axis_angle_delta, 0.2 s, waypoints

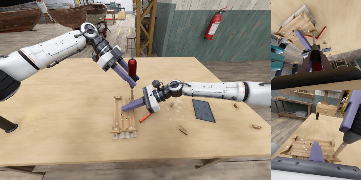R 446 42 847, -4 89 -46, 100 5 1, 0. L 511 -12 971, -25 -67 -70, 94 -34 -1, 36. Base. Camera 152 -3 1247, 73 -2 -68, -3 -100 0

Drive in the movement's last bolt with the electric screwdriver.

right position: 0.0 -0.1 -0.6; rotation: -0.97 0.22 0.05 0.8
left position: 0.1 0.1 0.9; rotation: 0.27 -0.96 0.04 0.3; gripper: 0.1
base: 0.0 0.0 0.0
